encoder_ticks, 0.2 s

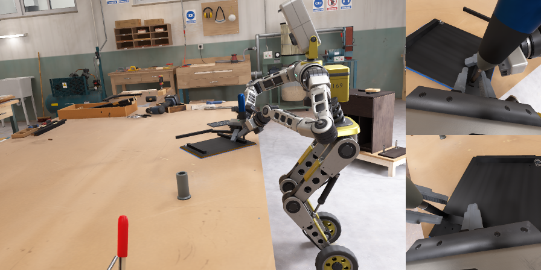R joints 72 18 -101 100 -149 30 47, 435 131 23, 36 73 -58, 90 -44 1, 0. L joints -2 58 -21 139 -142 49 16, 386 156 59, 63 -49 -60, -62 -78 -2, 26. Torso joints 313. Base. Camera 317 1846 521, 15 -95 -26, -99 -13 -8
2865,2258,897,3190,358,2390,2585,0,2026,2707,1810,3630,435,2601,2233,26,313,0,0,2048

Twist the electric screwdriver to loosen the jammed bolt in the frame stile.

2863,2247,877,3169,377,2395,2579,0,2037,2722,1805,3618,469,2581,2208,26,312,0,0,2048
